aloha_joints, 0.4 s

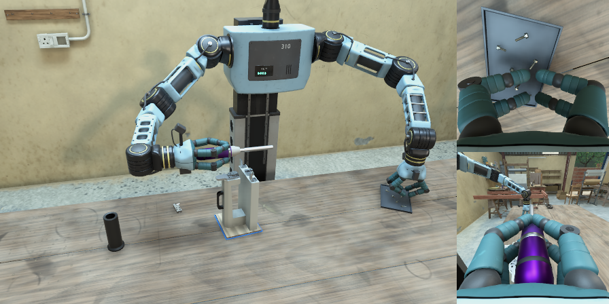R joints 39 48 -30 57 145 -95 -4, 519 -272 280, 4 100 1, 100 -4 0, 0, tips 20 -6 129, 19 5 131, -19 10 130, -19 -11 130. L joints 65 57 -93 78 -99 65 92, 485 370 22, -2 1 -100, 37 93 0, 6, tips 19 11 109, 19 -11 109, -19 -11 109, -19 11 109. Torso joints 726. Base. Camera 1327 -441 709, -87 19 -46, 22 98 0
[1.143, 0.991, -1.629, 1.360, -1.728, 1.143, 1.598, 0.05, 0.019, 0.011, 0.109, 0.019, -0.011, 0.109, -0.019, -0.011, 0.109, -0.019, 0.011, 0.109, 0.680, 0.840, -0.532, 0.991, 2.532, -1.663, -0.078, 0.00, 0.020, -0.006, 0.129, 0.019, 0.005, 0.131, -0.019, 0.010, 0.130, -0.019, -0.011, 0.130, 0.726, 0.000, 0.000, 0.000]

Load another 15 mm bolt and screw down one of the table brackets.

[1.132, 0.980, -1.641, 1.360, -1.743, 1.124, 1.380, 0.05, 0.019, 0.011, 0.109, 0.019, -0.010, 0.108, -0.019, -0.011, 0.109, -0.019, 0.011, 0.109, 0.679, 0.842, -0.532, 0.994, 2.533, -1.661, -0.075, 0.00, 0.019, 0.001, 0.126, 0.019, -0.010, 0.123, -0.019, -0.002, 0.124, -0.019, 0.003, 0.124, 0.726, 0.000, 0.000, 0.000]
